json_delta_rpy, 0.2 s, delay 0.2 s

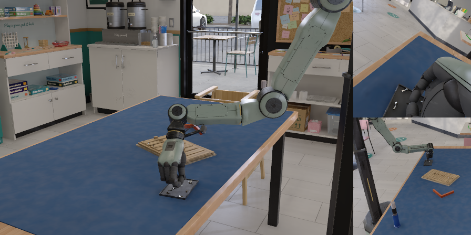R 597 53 22, -13 14 -98, 51 86 6, 0, tips 22 46 128, 25 67 130, 8 53 84, -13 50 75. Base. Camera 757 1294 637, -12 -95 -28, -99 12 -1

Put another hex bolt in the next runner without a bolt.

{"arm": {"position": {"x": 4.4, "y": -41.0, "z": 9.2}, "rotation": {"roll": -4.3, "pitch": -5.7, "yaw": -1.9}}}
